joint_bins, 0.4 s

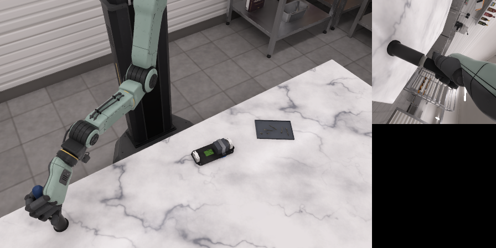R joints 57 16 88 -9 -30 -71, 429 -637 146, -17 -93 -32, 99 -17 -3, 0, tips 67 119 93, 29 66 109, 7 56 97, -16 54 87. Torso joints 625. Camera 1016 -461 996, -55 34 -76, 53 85 0

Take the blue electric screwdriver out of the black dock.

128 130 125 127 128 129 0 138 125 129 128 126 126 128 126 127 128 127 127 128
